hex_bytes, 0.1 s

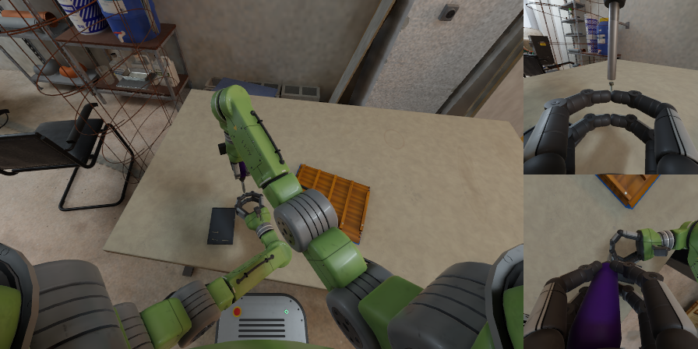R -67 586 406, 2 100 -6, 31 -6 -95, 10, tips 19 -19 145, 18 6 145, -18 7 145, -18 -20 146. L -66 748 401, -47 11 88, 88 1 47, 0, tips 19 6 130, 18 -7 130, -18 -6 130, -18 6 130. Base. Head 0 56. Camera 1580, 0 83 56, 100 0 0

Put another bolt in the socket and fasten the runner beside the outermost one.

800800800800800800FFF80080080080080080080080080080080080080F7FC80181C7FC7FEFFA800800800800800800800800800800800800800800800800800
